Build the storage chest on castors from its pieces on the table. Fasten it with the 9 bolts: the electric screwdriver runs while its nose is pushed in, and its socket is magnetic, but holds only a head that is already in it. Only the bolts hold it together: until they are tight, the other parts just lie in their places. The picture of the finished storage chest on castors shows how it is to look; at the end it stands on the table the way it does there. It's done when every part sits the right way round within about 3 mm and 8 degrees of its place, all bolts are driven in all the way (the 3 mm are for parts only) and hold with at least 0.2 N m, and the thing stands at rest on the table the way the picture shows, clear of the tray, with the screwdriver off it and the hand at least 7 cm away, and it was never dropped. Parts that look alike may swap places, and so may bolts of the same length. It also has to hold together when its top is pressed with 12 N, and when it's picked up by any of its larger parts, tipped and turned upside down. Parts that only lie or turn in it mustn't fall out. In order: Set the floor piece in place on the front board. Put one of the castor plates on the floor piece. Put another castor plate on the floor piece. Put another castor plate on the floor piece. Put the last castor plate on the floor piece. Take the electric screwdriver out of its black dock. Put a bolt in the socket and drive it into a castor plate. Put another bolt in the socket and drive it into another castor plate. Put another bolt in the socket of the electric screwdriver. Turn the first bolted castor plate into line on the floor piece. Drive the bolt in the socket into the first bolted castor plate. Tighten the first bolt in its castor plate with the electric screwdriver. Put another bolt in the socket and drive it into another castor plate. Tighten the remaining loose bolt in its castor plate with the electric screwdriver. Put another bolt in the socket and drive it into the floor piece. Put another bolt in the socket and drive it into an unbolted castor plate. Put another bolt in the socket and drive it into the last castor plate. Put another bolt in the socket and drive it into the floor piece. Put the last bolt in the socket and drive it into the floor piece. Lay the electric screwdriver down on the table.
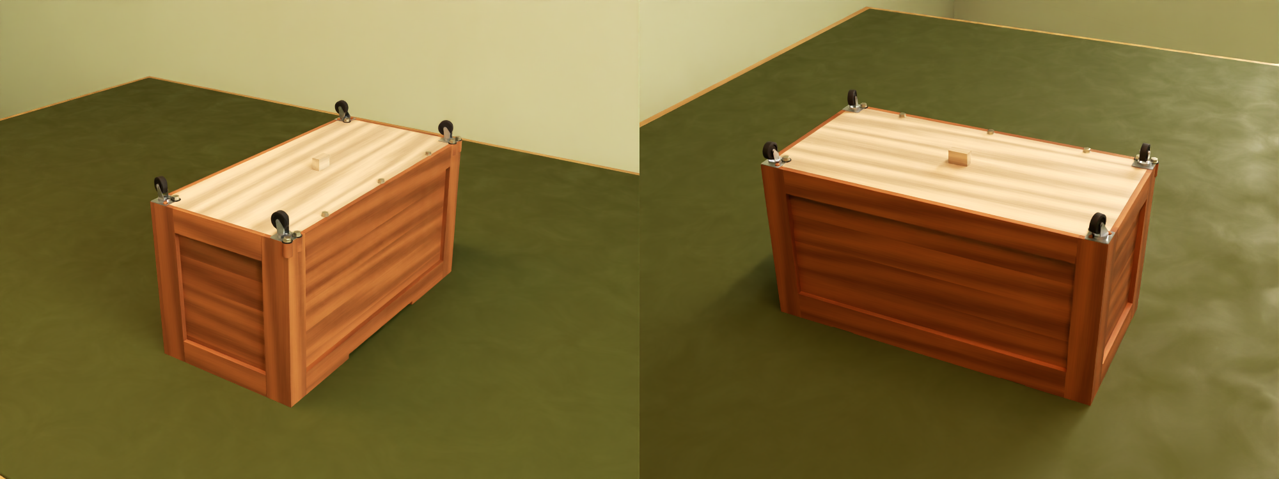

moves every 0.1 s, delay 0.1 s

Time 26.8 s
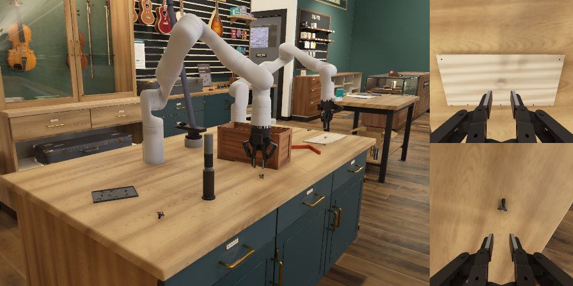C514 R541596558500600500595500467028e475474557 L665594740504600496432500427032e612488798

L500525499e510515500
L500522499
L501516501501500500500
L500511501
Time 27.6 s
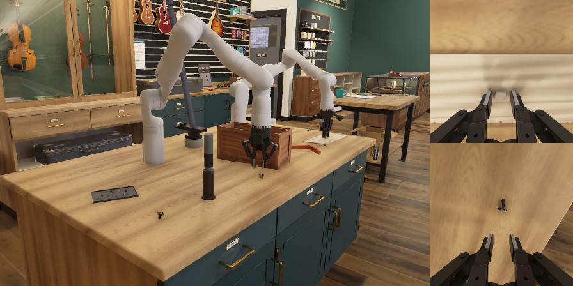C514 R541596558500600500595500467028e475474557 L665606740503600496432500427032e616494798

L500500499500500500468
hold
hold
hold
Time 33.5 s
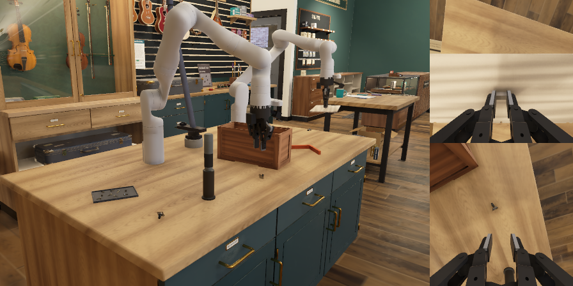C514 R541575559503600505547503412032e468461568 L656558732503600497467499406017e596464787

R501481500502520501500 L462490465500484501500
R501482500503520501500e496496503 L461493466500485501500
R502482500502520501500 L459494465500485501500
R500482500502519501500 L459496464500485501500
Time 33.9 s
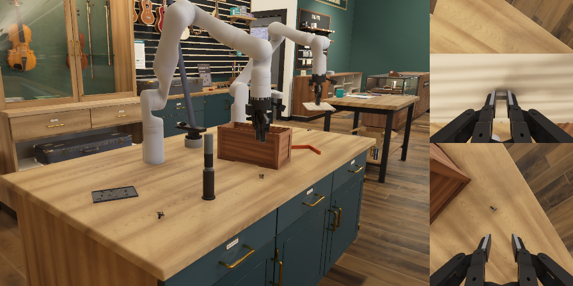C514 R542567559504600507519506402036e467459570 L639555718503600499490499401017e588455777

R501481502502519500500e494496502 L460498465500486501500
R499483501503520501500e492498497 L461499465499487500500
R500484502503520501500 L461499465499487500500
R501485503502519501500 L460498463500486500500
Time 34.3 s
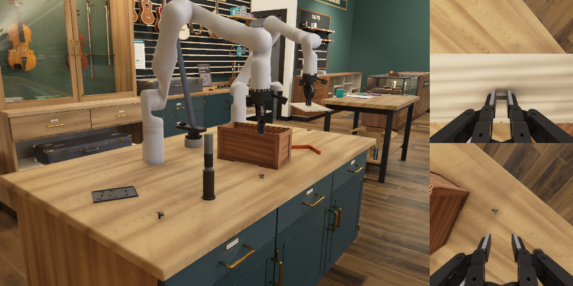C514 R542560559505599509490510401036e464457571 L622554703503600499511499401017e581448766

R502488506502519501500 L459499463500486501500
R502492509503519501500e499498503 L457500464500486501500
R501501509503520502500 L457501465500486500500e485492472
R501509506503520502500e501502498 L459502465499486500500e477490467
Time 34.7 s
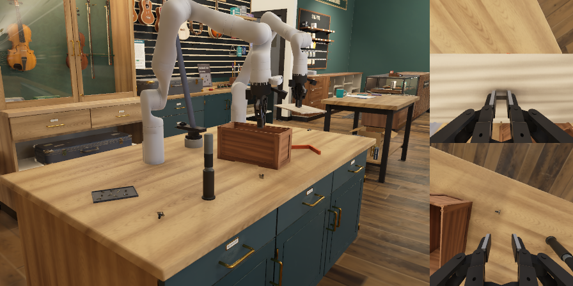C514 R543555562506599511463513408036e464455573 L604554688503600501532500405017e576445753

R501514504503519502500 L460502466499487500500e473490466
R500515502503518501500e500504493 L461499467499488500500e474492468
R500516502502517501500e499505492 L461498467499488500500e477495470
R500516500502518501500 L462498467500487500500e480497471
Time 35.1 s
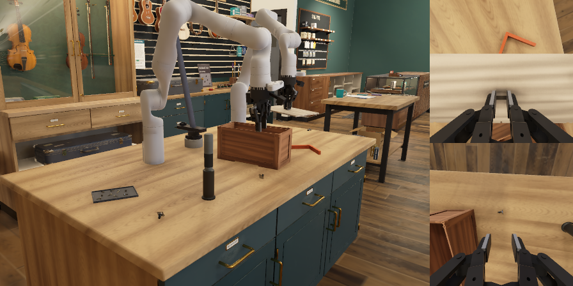C514 R543561564507599513439515423036e464457571 L587555674503600501550499413017e566442739

R500517501503518502500 L462498467500487500500e482499470
R500516500503518502500 L463499465499488500500e482501470
R500516501503517502500e501506491 L463500465499488500500e482502470
R499517501502518502500 L463501466500487500500e481503469
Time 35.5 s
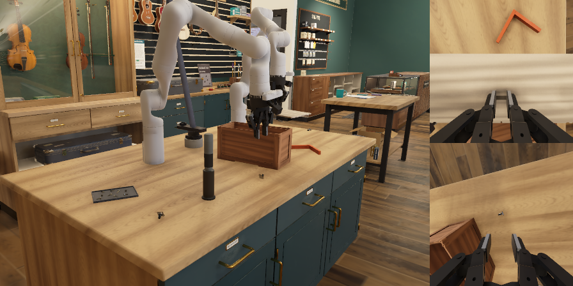C514 R543568564508598515420516442036e465459569 L571555660502600501565500424017e558442726

R499518500502519502500 L462500466500487500500
R500519502503519502500e503505495 L463500468500488499500
R500519501503519502500e501509489 L465502471500489499500
R500519500503519502500 L472507477499491500500
